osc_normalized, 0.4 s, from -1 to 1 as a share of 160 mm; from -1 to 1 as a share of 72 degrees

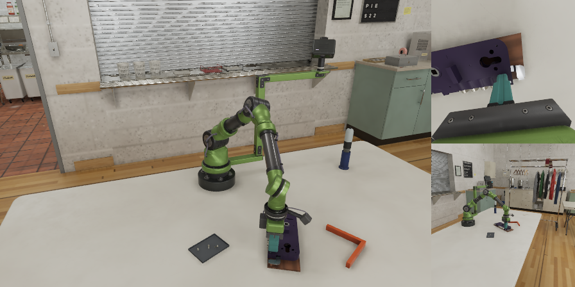R 498 32 40, 0 0 -100, 88 -47 0, 0. Camera 1160 -344 725, -88 26 -40, 29 96 -2

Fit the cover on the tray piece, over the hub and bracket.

[-0.004, 0.020, 0.000, 0.000, 0.000, 0.000, 0.99]
